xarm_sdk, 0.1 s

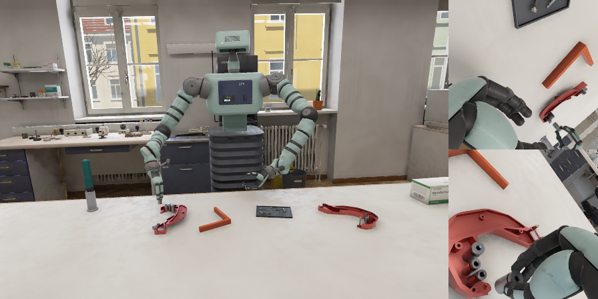R 475 -379 76, 0 0 -100, 95 31 0, 10, tips 13 28 104, 18 52 105, 4 51 105. L 407 8 109, 32 -88 34, -12 32 94, 32, tips 12 -17 104, 18 -62 105, 3 -61 105. Base. Camera 1556 -149 515, -97 5 -22, 6 100 -3
right.set_servo_cartesian([475.2, -378.9, 75.8, 179.7, 0.0, 108.1])
right.set_gripper_position(110)
right.move_thumb(13.1, 28.4, 104.1)
right.move_index(17.7, 52.2, 105.1)
right.move_middle(3.5, 50.6, 104.8)
left.set_servo_cartesian([407.1, 8.5, 108.9, 70.1, 0.1, 20.1])
left.set_gripper_position(336)
left.move_thumb(12.3, -17.1, 104.1)
left.move_index(17.5, -61.7, 105.1)
left.move_middle(3.5, -61.5, 105.1)
base.move(0.0, 0.0, 0.0)

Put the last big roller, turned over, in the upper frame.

right.set_servo_cartesian([477.8, -373.2, 74.0, 179.4, -0.8, 108.1])
right.set_gripper_position(0)
right.move_thumb(13.7, 37.1, 101.3)
right.move_index(17.2, 45.7, 103.2)
right.move_middle(3.2, 48.2, 103.5)
left.set_servo_cartesian([407.2, 8.4, 108.9, 70.1, 0.1, 20.1])
left.set_gripper_position(340)
left.move_thumb(12.5, -16.9, 104.1)
left.move_index(17.5, -62.2, 105.1)
left.move_middle(3.5, -61.9, 105.0)
base.move(0.1, 0.1, 0.0)
